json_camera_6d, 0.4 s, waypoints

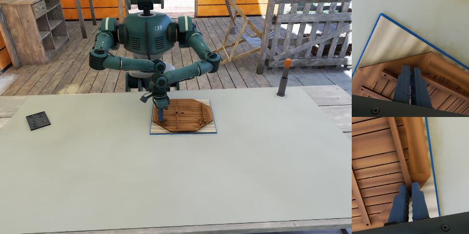R -86 -77 1491, 2 90 44, -100 3 -3, 7. L -77 5 1355, 1 84 54, -32 -51 80, 5. Base. Camera 793, -1 -83 -55
{"right": {"position": [-0.086, -0.077, 1.491], "rotation": [0.044, 0.435, -0.899, -0.999, 0.034, -0.032], "gripper": 0.007}, "left": {"position": [-0.077, 0.005, 1.355], "rotation": [-0.946, 0.181, -0.267, -0.323, -0.511, 0.796], "gripper": 0.005}, "base": [0.000, 0.000, 0.000]}

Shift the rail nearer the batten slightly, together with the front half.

{"right": {"position": [-0.084, -0.076, 1.491], "rotation": [0.037, 0.439, -0.898, -0.999, 0.033, -0.026], "gripper": 0.000}, "left": {"position": [-0.074, 0.024, 1.370], "rotation": [-0.944, 0.196, -0.267, -0.331, -0.520, 0.788], "gripper": 0.000}, "base": [0.000, 0.000, 0.000]}
